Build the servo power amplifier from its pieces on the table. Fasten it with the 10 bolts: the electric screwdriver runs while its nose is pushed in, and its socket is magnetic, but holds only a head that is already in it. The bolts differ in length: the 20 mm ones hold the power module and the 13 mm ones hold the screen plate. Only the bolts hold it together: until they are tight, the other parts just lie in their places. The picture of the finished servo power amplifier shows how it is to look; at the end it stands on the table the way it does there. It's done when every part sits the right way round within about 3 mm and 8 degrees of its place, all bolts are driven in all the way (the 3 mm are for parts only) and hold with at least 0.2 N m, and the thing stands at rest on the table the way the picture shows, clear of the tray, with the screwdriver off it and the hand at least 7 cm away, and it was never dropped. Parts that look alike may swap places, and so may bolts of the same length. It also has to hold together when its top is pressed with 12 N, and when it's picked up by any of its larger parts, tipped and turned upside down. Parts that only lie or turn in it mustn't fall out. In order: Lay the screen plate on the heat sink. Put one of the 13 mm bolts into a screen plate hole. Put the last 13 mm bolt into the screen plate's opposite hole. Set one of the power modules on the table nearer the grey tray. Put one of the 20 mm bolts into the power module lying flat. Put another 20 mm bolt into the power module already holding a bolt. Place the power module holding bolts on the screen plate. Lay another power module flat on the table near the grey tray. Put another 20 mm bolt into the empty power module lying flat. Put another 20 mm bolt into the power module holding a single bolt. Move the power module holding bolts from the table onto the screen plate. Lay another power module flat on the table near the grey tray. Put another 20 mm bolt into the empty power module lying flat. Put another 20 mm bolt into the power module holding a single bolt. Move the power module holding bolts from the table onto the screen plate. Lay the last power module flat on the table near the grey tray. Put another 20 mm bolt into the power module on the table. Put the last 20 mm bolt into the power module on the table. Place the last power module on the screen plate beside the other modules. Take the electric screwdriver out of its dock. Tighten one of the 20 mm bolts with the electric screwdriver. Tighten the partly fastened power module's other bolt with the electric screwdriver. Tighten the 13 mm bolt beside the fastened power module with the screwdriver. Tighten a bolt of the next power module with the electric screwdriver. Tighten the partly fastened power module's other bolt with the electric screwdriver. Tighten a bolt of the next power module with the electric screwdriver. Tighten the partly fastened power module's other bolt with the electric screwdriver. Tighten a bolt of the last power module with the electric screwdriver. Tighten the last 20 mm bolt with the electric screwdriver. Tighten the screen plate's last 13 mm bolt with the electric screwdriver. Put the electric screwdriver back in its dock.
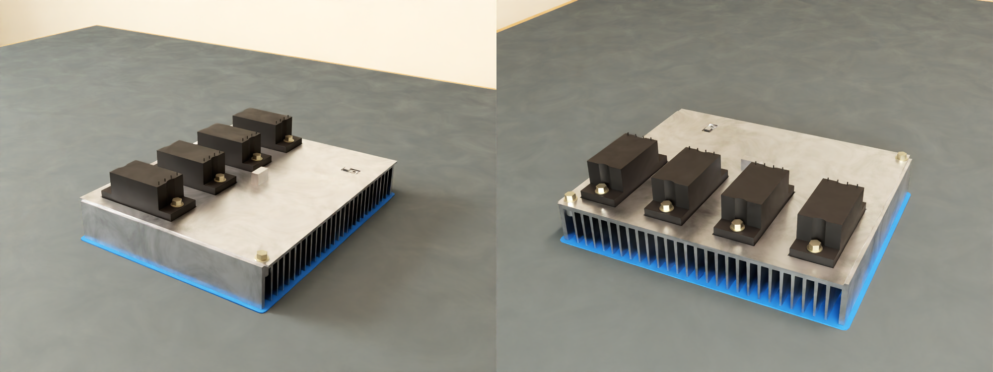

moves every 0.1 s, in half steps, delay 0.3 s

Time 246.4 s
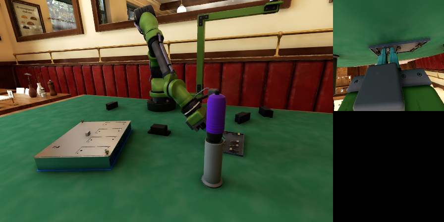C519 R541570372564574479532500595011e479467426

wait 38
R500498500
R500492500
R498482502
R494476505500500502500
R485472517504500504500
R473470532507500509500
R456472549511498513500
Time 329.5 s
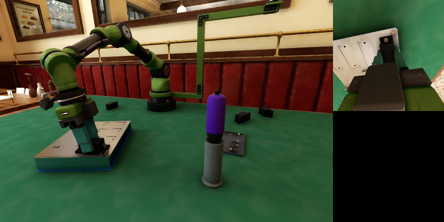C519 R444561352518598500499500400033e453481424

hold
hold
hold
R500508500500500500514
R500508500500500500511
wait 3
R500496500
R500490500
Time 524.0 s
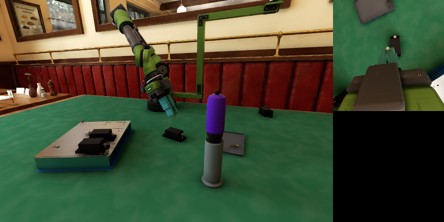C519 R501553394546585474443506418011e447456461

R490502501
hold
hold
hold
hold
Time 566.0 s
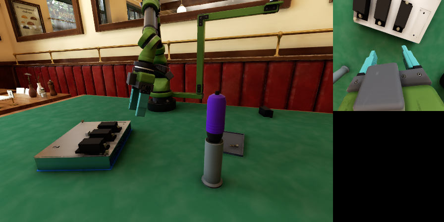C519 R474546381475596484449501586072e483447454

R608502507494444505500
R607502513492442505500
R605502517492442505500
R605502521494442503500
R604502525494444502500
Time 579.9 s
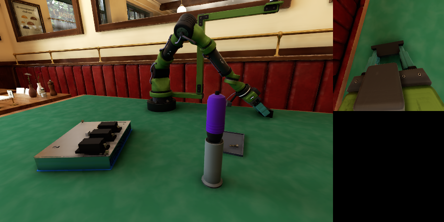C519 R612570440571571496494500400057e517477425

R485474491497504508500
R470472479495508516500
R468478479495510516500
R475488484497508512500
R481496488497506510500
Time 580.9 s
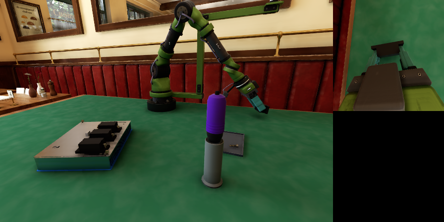C519 R603562434558580487486494401057e518458445

R483496489499506510500e483500485
R475496486499506512500
R446494472496514526500
R411492455497524542500
R394492451500526550500
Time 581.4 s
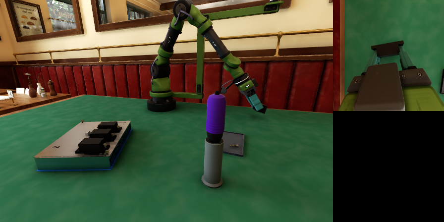C519 R598561431551584482481491402057e517456449

R391492453504528552500
R391494457510530553500
R391494463514532551500
R390496465520532550500
R392498467524532546500
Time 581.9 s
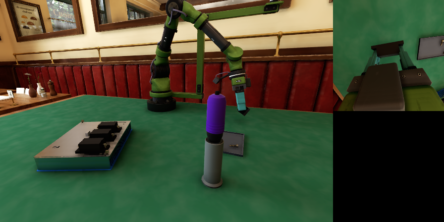C519 R574558419508597476466480408057e509454446

R396502471531532543500
R401504478535534539500
R409506481539534533500
R415510481542534527500
R423518482540530521500
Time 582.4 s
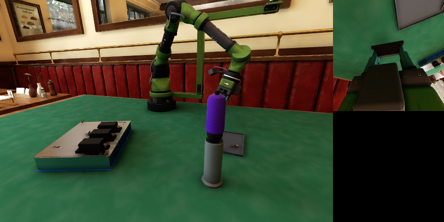C519 R545558411463593504448482417057e509459439

R437524485535526517500
R457528490525520510500
R474530494518512505500
R488526497
R496520498
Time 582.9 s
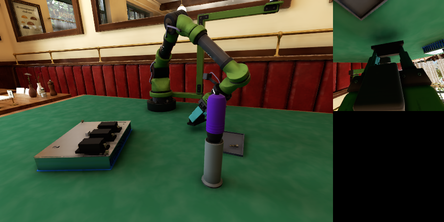C519 R525562407452574547428497431057e508472425

R500512500
R502508500
R502506500500502500500
hold
hold
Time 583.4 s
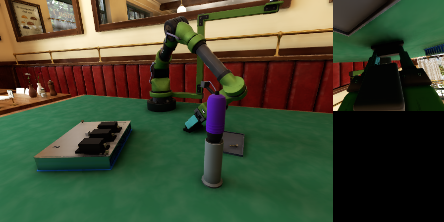C519 R522568406453571552426500433057e508478420

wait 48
R500504502500500500515
R500504502500500500511
hold
hold
hold
R500500500
hold
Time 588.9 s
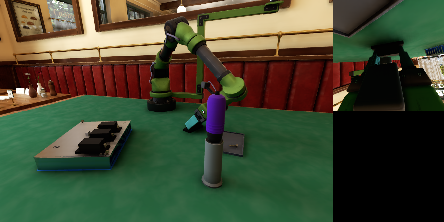C519 R522568406453571553425500434060e508479420

R502498498
R502494498
R504488494
R507480491
R511474487
R513470483498498500500
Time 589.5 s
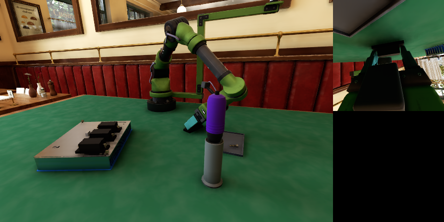C519 R523568406453570553425500434068e508479420

R516470471496494500500
R518474455492492497460
R523482438488486495460
R526492422484482497460
R529502412482478497460
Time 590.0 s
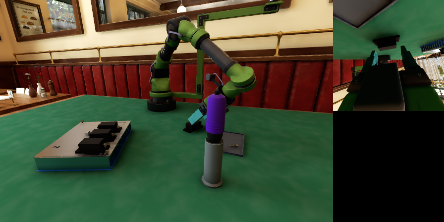C519 R526560400452572550427499432068e510478421

R530510408482476497473
R527516416482478497500
R522522428484482499500
R514520447490488499500
R509516467494492500500
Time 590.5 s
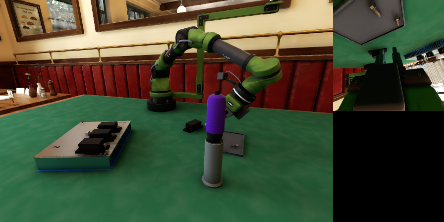C519 R534560378448580530440490420024e518487419

R505508482
R500502494498498500500
hold
hold
hold
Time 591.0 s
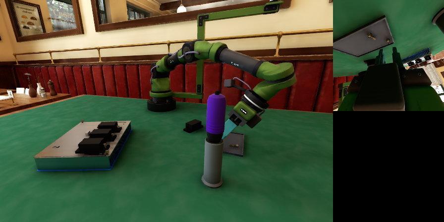C519 R537563368446582520447485417024e524498418

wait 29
R500502498500500500491
R500508498
R498514496
R497518494498498500500
R497520494
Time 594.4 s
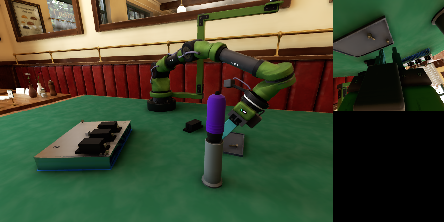C519 R537564367446582520447485416024e524498418

R498518496
R500514496
R500510498
hold
hold
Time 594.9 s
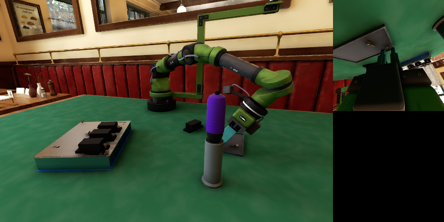C519 R536568366446582518448484416015e524500417

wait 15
R500502502500500500485
hold
R500500500
hold
hold
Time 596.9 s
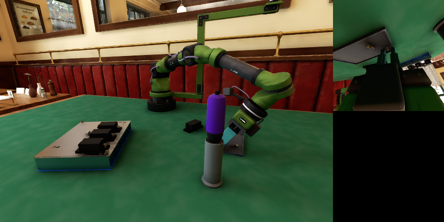C519 R536569366446582518448484416015e524501417

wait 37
R500498500
R500494500
R498484500502500498500
R498476502502498496500
R493472507507494491500
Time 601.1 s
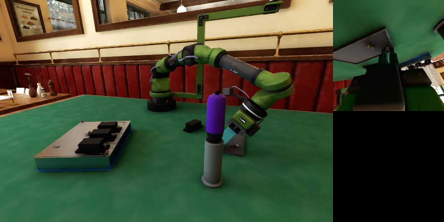C519 R536569366446582518448484416011e524501417

R491470513513490483500e462454497
R482472521520482474500
R476476528525476464500
R475478534528474456500
R475480536526472454500
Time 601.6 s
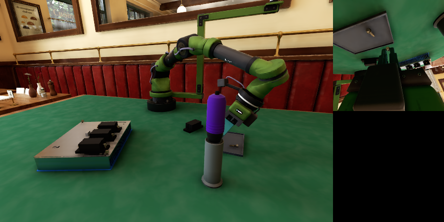C519 R535562368453586522452496412011e519494417

R475484536522470452500
R477488536520468449500
R477490536516468449500
R477490536514470449500
R477490534510470449500
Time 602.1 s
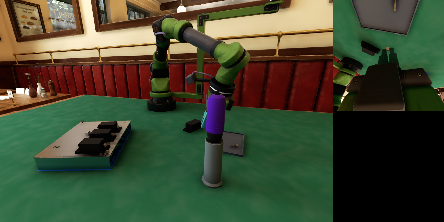C519 R528557378484593534484531406011e497478418

R477490534506470446500e410496517
R477492536502470446500
R479496536500472446500
R481496535497472444500
R479496532494474445500
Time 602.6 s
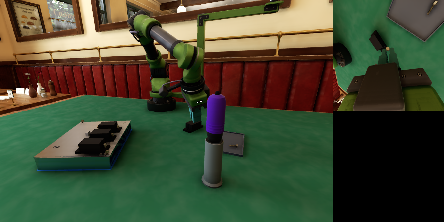C519 R521555388518588543530537412011e474473422

R482498529494478451500
R486500525493482459500
R491500517494488471500
R495500512495492482500
R498502506
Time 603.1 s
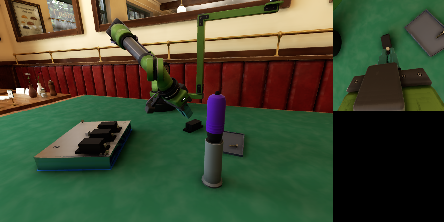C519 R516554396548574547562510422011e452477428

hold
hold
hold
hold
hold
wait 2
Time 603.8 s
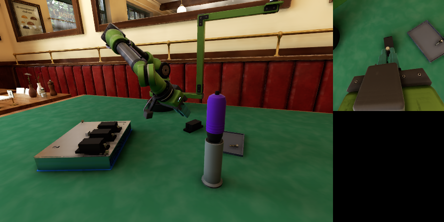C519 R515554399554569548566501425011e445481430

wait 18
R500506500
R500514500
R500528500
R498540500
R498544500
R500540500
R500532498498502500500
R500520498
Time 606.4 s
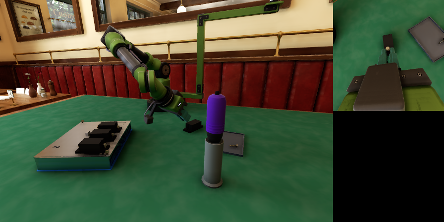C519 R515560399554569548566501425011e445484428

R500512500
hold
hold
R500500500
hold
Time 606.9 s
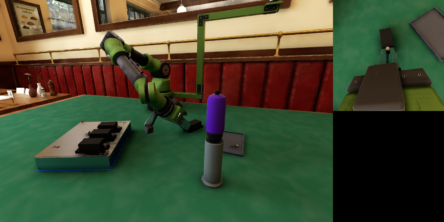C519 R515568398554569547566500425011e444488426

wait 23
R500502500
R500504502
R500504502
R500506502
R500506500
R500506502
R500508502
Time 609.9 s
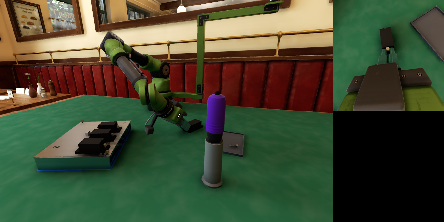C519 R515568399554569547566500425011e444489426

R500510502
hold
hold
hold
hold
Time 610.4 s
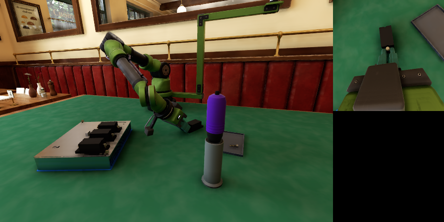C519 R515570399554569547566500425011e444489425

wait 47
R500502500500500500515
R500502500500500500508
hold
hold
hold
hold
hold
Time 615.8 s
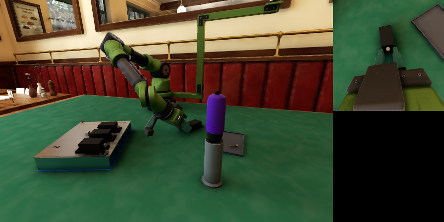C519 R515570399554569547566500425026e444490425

R500498500
R500492500
R498482498
R498474494502500502500
R503468488503504510500
R509468483506508523505
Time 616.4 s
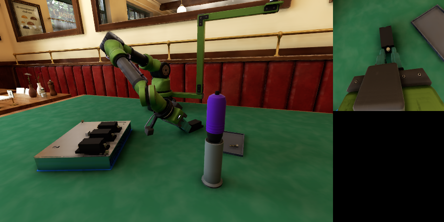C519 R515569399554569547566500425019e444489425

R518474475507512537500
R527482468508516547500
R535486463508518555500
R537492461503522558500
R539496461499524558500
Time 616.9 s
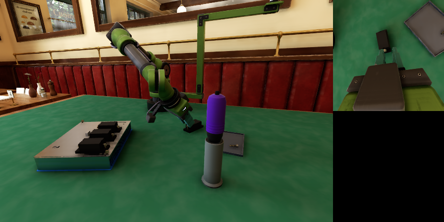C519 R517561394542578547558517421024e452481424

R539498463495526558500
R543500463491526557500
R545502464487526557500
R547506464483528555500
R549508462478528552500
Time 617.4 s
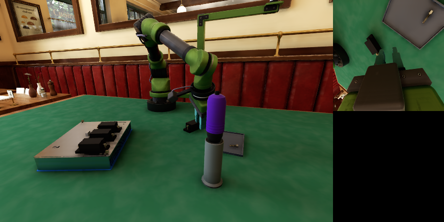C519 R528559383505591542523540411024e480476418

R551512462474526550500
R549512466472526548500
R545512470473522542500
R538512475477518534500
R528510482484512523500
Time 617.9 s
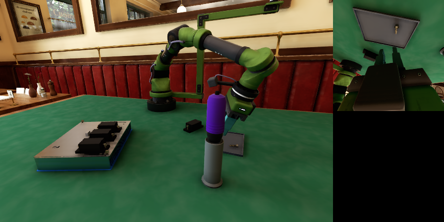C519 R541561373468591528481522404024e511486416

R517508489489506513500
hold
R502502498
hold
hold
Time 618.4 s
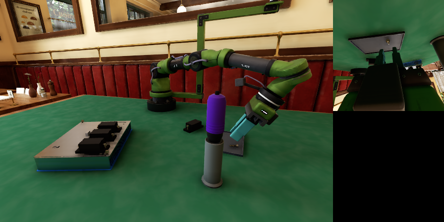C519 R549563368450585518466500406024e531507420

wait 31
R500502500500500500495
R498506500
R498514500
R498520498500500500506
R500524498
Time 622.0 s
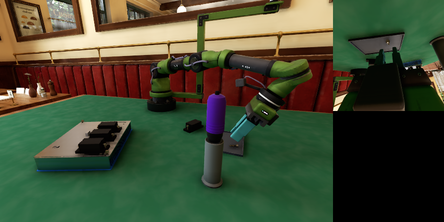C519 R549564368450585518466500406024e531508420

R500520498
R500516500
R500510500
R500506500
hold
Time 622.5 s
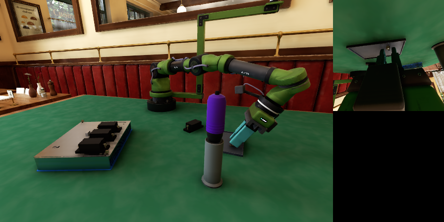C519 R549569368450585518466500406019e531511419

hold
R500500500500500500481
hold
hold
hold
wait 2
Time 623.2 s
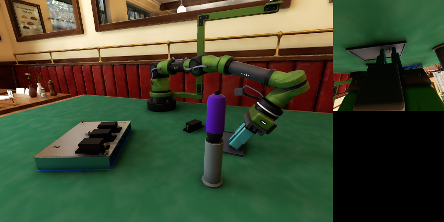C519 R549570368450585518466500406019e531511419

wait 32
R500498500
R500496500
R500490500
R500482502498502500500
R498474506494504502500
R497468510488510503500
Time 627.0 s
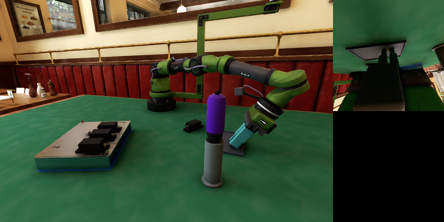C519 R549570368450585518466500406011e531511419

R497466518480518504500
R492470527471528508500e471416512
R489474535463534509500
R487480539457538509500
R487486541455540506500
